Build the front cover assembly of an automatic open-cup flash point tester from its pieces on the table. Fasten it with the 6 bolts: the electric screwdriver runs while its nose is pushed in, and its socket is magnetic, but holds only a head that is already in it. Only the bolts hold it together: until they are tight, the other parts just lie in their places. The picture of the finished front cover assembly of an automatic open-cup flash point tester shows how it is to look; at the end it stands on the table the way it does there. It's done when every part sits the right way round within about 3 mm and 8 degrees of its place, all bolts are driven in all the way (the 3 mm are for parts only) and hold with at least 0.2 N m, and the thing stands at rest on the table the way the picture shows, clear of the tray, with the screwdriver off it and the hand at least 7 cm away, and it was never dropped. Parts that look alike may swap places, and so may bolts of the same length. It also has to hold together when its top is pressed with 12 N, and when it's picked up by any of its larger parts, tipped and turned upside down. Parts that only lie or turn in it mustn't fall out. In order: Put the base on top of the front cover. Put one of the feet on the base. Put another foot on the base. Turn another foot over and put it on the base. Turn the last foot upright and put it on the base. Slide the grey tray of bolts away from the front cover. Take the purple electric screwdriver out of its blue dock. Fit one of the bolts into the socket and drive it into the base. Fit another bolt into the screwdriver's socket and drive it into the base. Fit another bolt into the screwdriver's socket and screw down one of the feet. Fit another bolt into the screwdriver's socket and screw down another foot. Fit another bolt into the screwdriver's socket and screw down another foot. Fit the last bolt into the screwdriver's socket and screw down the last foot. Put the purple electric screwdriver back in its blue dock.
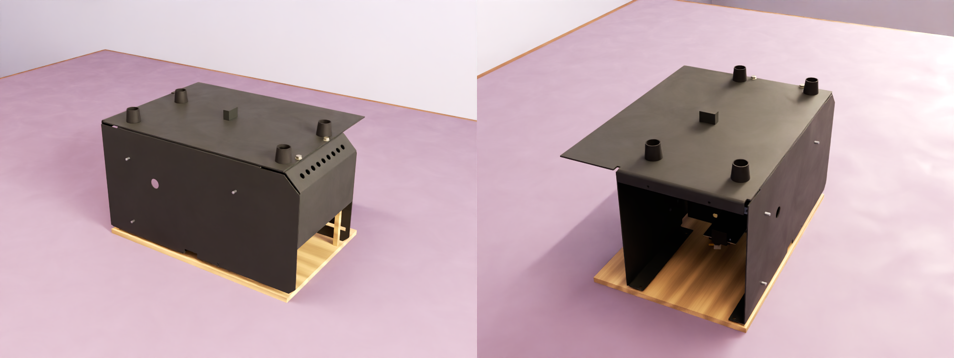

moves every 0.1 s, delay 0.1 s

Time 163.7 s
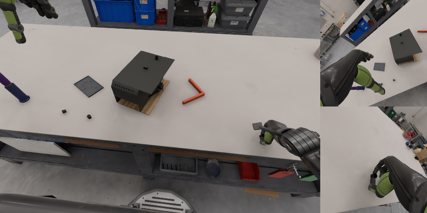C553 R606645319502600503548496588005t518532607i518559608m506545563r490543556l478542551e617596222 L429538338500600500489500401096t515512623i521394624m504394625r487393622l472396602e377510258 E506553

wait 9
R493496502500499500500
R482492505500497500500
R469487508500494500500
R458483512500492500500
R454482513500492500500
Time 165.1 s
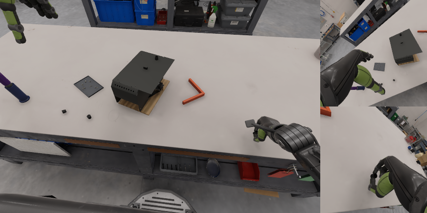C553 R594640322502600503540496591005t518532607i518559608m506545563r490543556l478542551e615600228 L429538338500600500489500401096t515512623i521394624m504394625r487393622l472396602e377510258 E506553

R453482513500492500500
R454482512500491500500
R454482512500491501500
R455481513500492501500
R455480513500492500500e480507539
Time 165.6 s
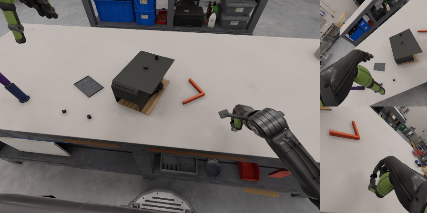C553 R569630330501600504526496597005t518532607i518559608m506545563r490543556l478542551e605608246 L429538338500600500489500401096t515512623i521394624m504394625r487393622l472396602e378510258 E506553

R455480513500491500500
R456481513500491500500
R456482512500491501500
R455482511500492501500
R455482511500492500500
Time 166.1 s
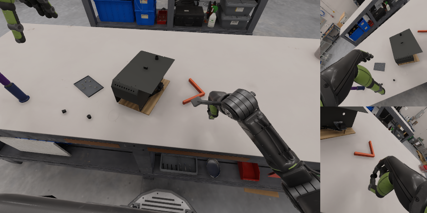C553 R546621336501600504511496599005t518532607i518559608m506545563r490543556l478542551e594610262 L429538338500600500489500401096t515512623i521394624m504394625r487393622l472396602e378510258 E506553

R454481513500491500500
R454480513500491501500
R455480512500492501500
R456481511501491500500e472484529
R455483511501491500500e482475531
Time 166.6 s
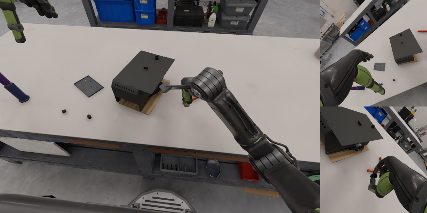C553 R518610344500600503493497600005t518532607i518559608m506545563r490543556l478542551e574605284 L429538338500600500489500401096t515512623i521394624m504394625r487393622l472396602e378510258 E506553

R455485512500490501500e488467533
R456486514500489501500e486466530
R456489515500489501500
R455493516501488501500
R455499517501486501500
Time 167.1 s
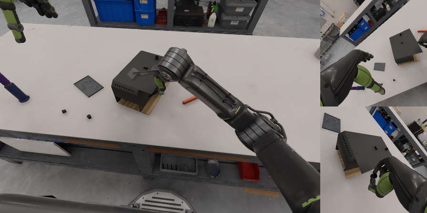C553 R493604353500600503472497596005t518532607i518559608m506545563r490543556l478542551e562590298 L429538338500600500489500401096t515512623i521394624m504394625r487393622l472396602e378510258 E506553

R456504518500484501500e473483511
R463506517500486501500e481479511
R473505513501489501500e487481509
R485503507501493502500
hold
